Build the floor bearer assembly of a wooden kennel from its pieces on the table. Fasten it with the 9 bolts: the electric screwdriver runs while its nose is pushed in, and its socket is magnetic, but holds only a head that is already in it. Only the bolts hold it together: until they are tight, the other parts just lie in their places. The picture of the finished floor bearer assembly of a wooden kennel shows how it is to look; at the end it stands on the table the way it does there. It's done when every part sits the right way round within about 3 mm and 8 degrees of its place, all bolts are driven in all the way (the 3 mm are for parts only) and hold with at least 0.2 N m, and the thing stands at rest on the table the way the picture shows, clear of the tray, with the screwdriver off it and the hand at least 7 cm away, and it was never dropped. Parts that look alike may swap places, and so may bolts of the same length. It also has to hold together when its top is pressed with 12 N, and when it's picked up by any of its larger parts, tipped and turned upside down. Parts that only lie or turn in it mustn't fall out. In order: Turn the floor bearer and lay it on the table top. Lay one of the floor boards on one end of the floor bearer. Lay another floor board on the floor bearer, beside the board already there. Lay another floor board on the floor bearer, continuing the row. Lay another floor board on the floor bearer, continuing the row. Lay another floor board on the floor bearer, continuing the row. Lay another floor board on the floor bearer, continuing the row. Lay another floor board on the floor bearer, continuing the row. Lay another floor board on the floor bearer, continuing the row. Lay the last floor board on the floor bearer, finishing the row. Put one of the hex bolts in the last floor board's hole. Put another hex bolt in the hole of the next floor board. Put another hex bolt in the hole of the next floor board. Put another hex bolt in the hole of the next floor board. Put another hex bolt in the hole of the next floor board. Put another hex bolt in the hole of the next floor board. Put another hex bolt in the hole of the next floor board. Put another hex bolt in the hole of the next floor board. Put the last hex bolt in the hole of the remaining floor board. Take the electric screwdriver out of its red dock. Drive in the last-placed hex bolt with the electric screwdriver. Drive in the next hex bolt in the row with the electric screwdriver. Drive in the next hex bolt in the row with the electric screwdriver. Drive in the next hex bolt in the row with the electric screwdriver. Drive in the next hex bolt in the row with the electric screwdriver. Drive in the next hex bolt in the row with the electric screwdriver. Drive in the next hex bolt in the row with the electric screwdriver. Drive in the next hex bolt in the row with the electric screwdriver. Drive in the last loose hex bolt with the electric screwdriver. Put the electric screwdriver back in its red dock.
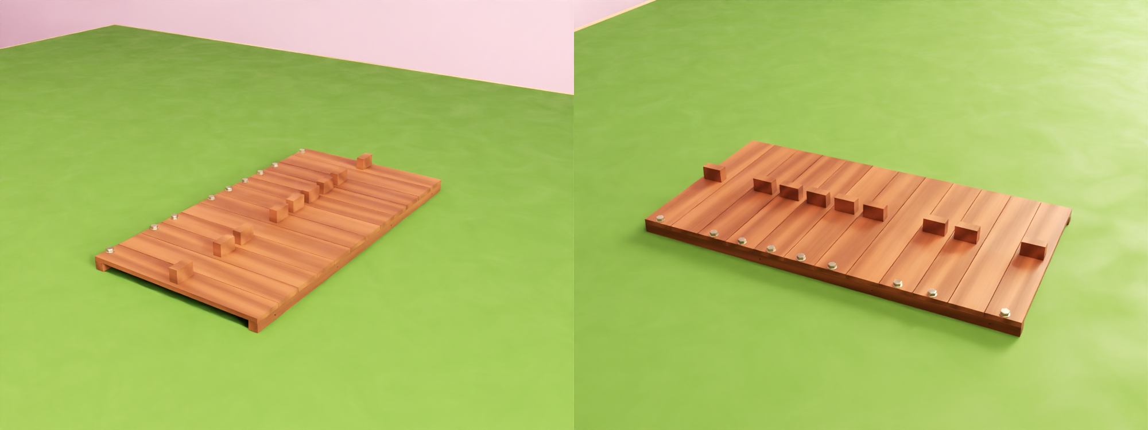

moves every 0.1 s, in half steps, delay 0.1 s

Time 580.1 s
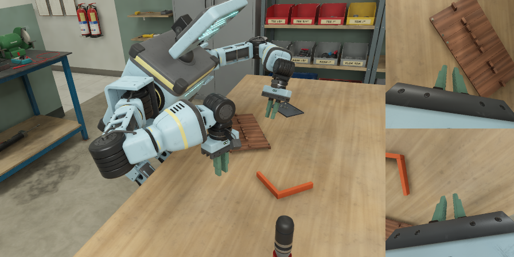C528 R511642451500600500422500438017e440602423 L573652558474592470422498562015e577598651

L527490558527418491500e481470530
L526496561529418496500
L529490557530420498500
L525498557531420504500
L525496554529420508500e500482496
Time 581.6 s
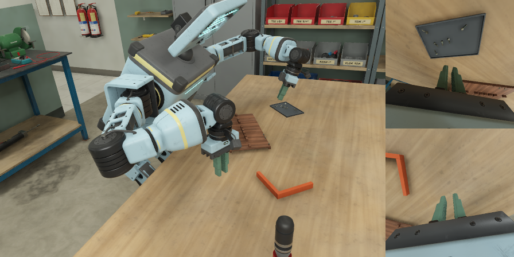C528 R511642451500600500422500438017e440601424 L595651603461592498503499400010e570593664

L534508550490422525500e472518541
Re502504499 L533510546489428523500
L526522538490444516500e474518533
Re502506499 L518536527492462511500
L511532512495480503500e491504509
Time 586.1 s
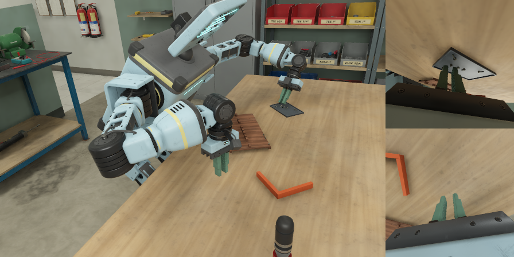C528 R511642451500600500422500438017e440602424 L600662613454579460566500425010e562601675

L499512498
L502510499
L500506500
hold
hold
L500506500500500500490
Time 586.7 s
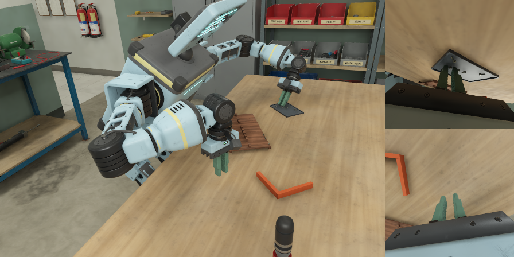C528 R511642451500600500422500438017e440602424 L600664612453579460565500424010e563602674

hold
hold
hold
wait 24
L500502500
L500488500
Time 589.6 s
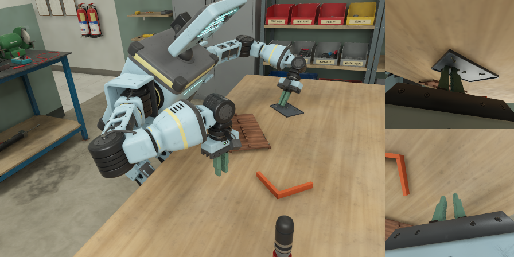C528 R511642451500600500422500438017e440602424 L600664612453579460565500424006e563602674

L499468498
L497452495503508496500
L494448488505522493500
L485462470509548487500e528472466
L479478455512568480500
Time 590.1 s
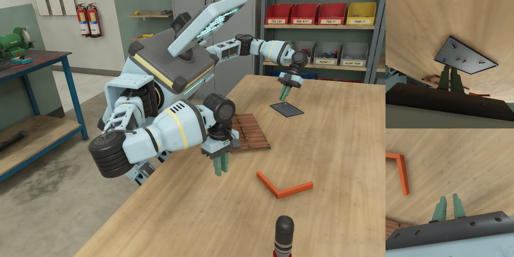C528 R511642451500600500422500438017e440602424 L599656611453581465559500420006e563599674

L475488450511578474500
L473492451508580471500e530474449
L471492452503582471500
L470490450499580471500
L472490449493580472500e511478470
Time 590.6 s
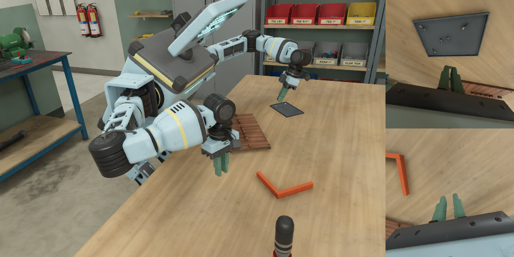C528 R511642451500600500422500438017e440601424 L593652598463593503494501400006e572592661

Re502504499 L471492452489580474500
L471494452486580476500
L473492451481580476500
L472500454478580480500
L472498454476580483500
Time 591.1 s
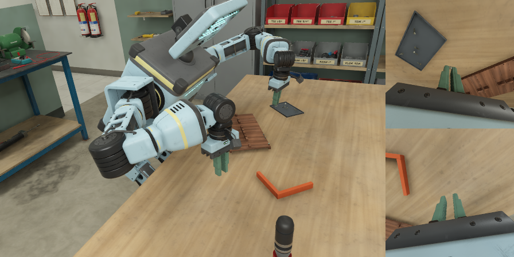C528 R511642451500600500422500438017e440602423 L585650585493599510427502432006e574588655

L471500452474580489500e496506511
L474502453471580492500
L476502452470580495500
L474504453470580499500e499518512
Re500500500 L474506453471580506500
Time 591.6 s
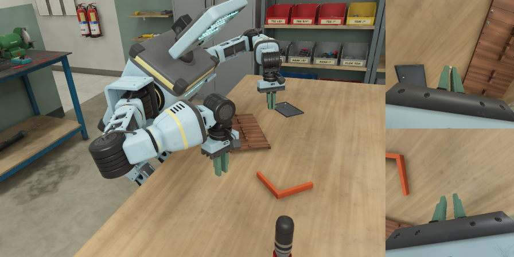C528 R511642451500600500422500438017e440602423 L578650572503599485400503499006e573591658

L474508453471580508500e506522495
L474510453473582514500
L477502451474582515500
L476510452477580521500
L476510452480580523500e530530426
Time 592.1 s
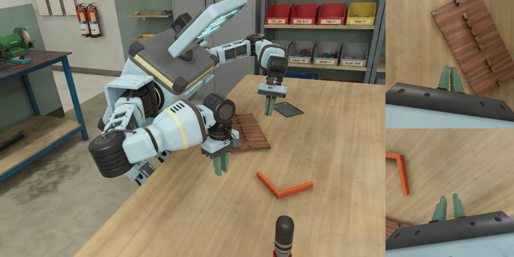C528 R511642451500600500422500438017e440601424 L571651559474591468426503567006e576597654

L476508452485580523500
L478510453488574524500
L480518461493560522500
L486526471497544515500e509524421
L493528486497524508500
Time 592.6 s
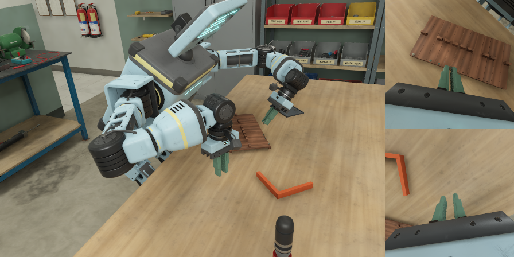C528 R511642451500600500422500438017e440601424 L565654547438578487484504599006e583607630

L496526497
L501516502499500498500
hold
hold
hold
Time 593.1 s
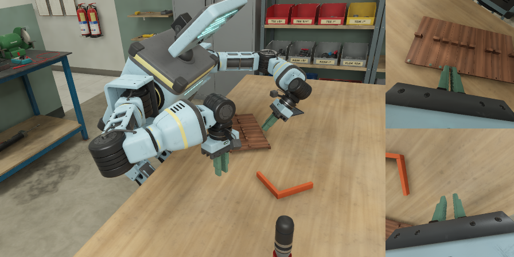C528 R511642451500600500422500438017e440601424 L564659545435576493495505600006e583610624

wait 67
L500502500
L498508501502502499500
L498512501
L499512498
L500510500
L500506500
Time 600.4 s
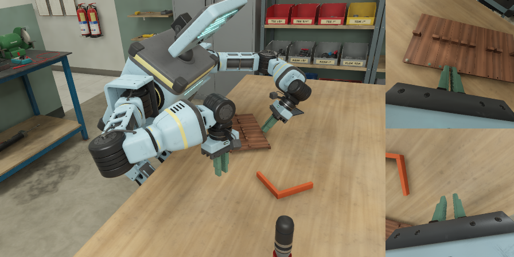C528 R511642451500600500422500438017e440601424 L564661545435576494495504600006e583610624

L500504500
L499504498
L498504501
hold
hold
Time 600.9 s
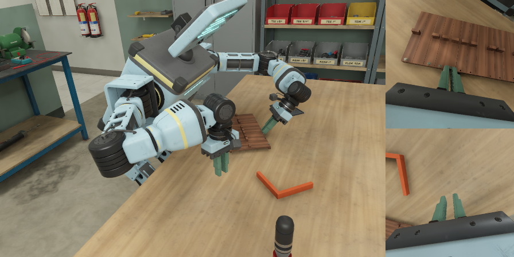C528 R511642451500600500422500438017e440601424 L563663545435576494495504600006e583611624

hold
hold
hold
hold
hold
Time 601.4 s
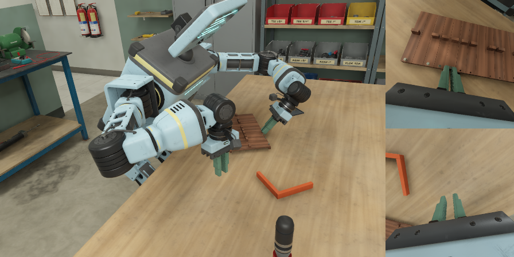C528 R511642451500600500422500438017e440601424 L563663546435576494495504600006e583611624

hold
hold
hold
hold
hold
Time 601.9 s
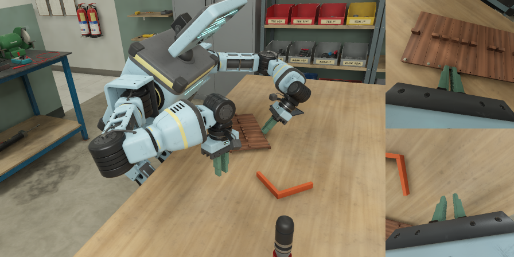C528 R511642451500600500422500438017e440601424 L563663546435576494495504600006e583611624

hold
hold
hold
hold
hold
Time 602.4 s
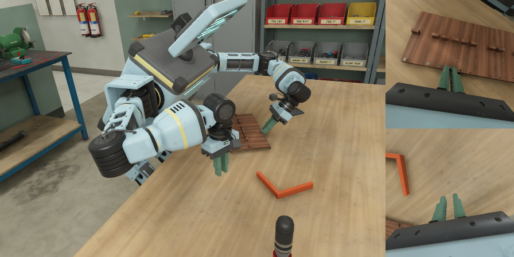C528 R511642451500600500422500438017e440601424 L563663546435576494495504600006e583611624

hold
hold
hold
hold
hold
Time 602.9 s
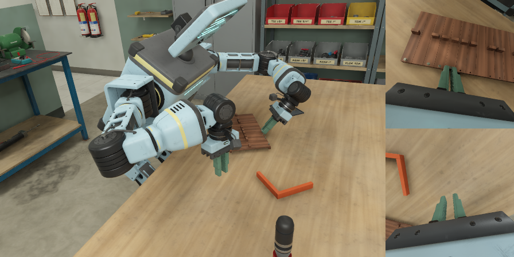C528 R511642451500600500422500438017e440601424 L563663546435576494495504600006e583611624

hold
hold
hold
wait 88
L500502500
L500504500
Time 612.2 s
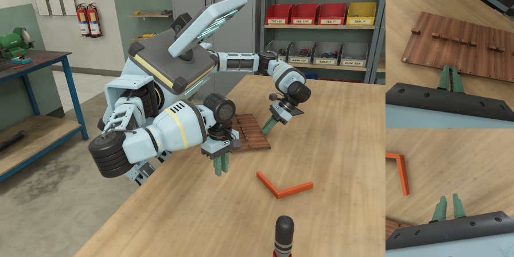C528 R511642451500600500422500438017e440601424 L563663546435576494495504600006e583611624

L500504500501500502515
L500502500501500502507
hold
hold
hold
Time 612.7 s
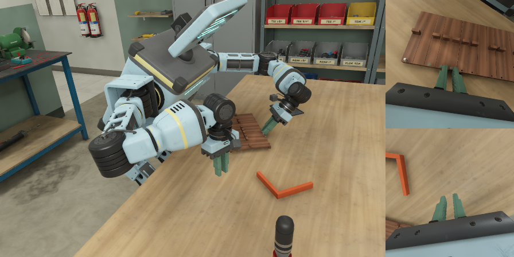C528 R511642451500600500422500438017e440601424 L563663546435575494495503600013e583612623

hold
L500492500
L499476498
L502462508501496493500e502470517
L513458529502492481500
